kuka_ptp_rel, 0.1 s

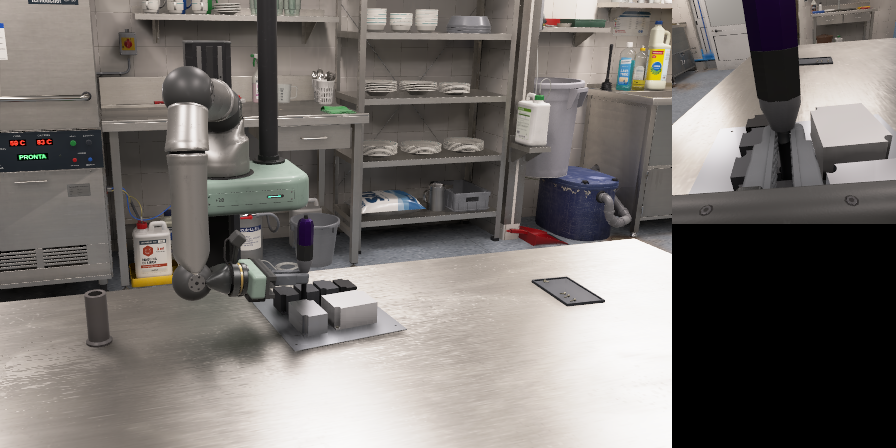R joints 18 72 2 96 67 87 12, 485 82 84, -8 99 -10, 100 8 0, 10. Torso joints 582. Base. Camera 1755 -285 595, -90 31 -29, 32 95 2

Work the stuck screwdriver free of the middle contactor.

GRIP(0.0)
